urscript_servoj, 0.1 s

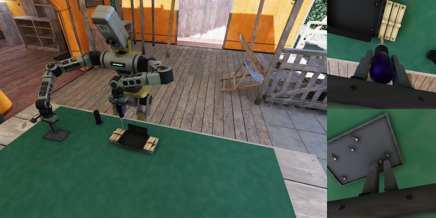R joints 78 51 -104 75 -92 66 30, 492 -343 26, 0 0 -100, -7 -100 0, 10. L joints 104 40 -106 122 -85 79 80, 351 125 192, 0 0 -100, -1 -100 0, 35. Torso joints 410. Base. Camera 1111 638 852, -78 -23 -59, -30 95 2
servoj([1.3598, 0.8844, -1.8197, 1.3150, -1.6032, 1.1449, 0.5290]) # right
rq_move(231) # right
servoj([1.8146, 0.6990, -1.8499, 2.1371, -1.4770, 1.3740, 1.3921]) # left
rq_move(175) # left
set_torso([0.410])
set_base([0.000, 0.000, 0.0000])

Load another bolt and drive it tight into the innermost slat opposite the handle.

servoj([1.3602, 0.8849, -1.8198, 1.3161, -1.6037, 1.1451, 0.5297]) # right
servoj([1.8163, 0.7037, -1.8494, 2.1394, -1.4768, 1.3750, 1.3899]) # left
rq_move(255) # left
